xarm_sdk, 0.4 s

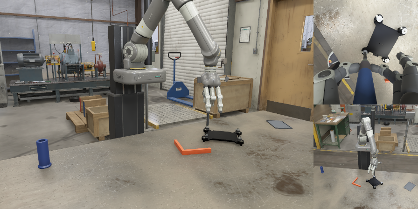R 480 216 155, 1 1 -100, 88 -47 1, 23, tips 0 -26 157, 30 94 176, 0 20 160, -30 94 176. Base. Camera 1335 -644 426, -83 52 -22, 53 85 0
arm.set_servo_cartesian([479.9, 215.9, 155.0, 179.6, -0.5, 62.0])
arm.set_gripper_position(126)
arm.move_thumb(0.0, -25.8, 157.3)
arm.move_index(30.3, 94.1, 176.0)
arm.move_middle(0.0, 20.0, 159.9)
arm.move_ring(-30.3, 94.3, 176.3)
base.move(0.0, 0.0, 0.0)

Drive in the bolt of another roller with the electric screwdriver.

arm.set_servo_cartesian([480.0, 216.1, 151.5, 179.5, -0.6, 62.0])
arm.set_gripper_position(43)
arm.move_thumb(0.0, -10.6, 149.7)
arm.move_middle(0.0, -5.0, 145.0)
arm.move_ring(-30.3, 94.2, 176.3)
base.move(0.2, 0.0, 0.0)
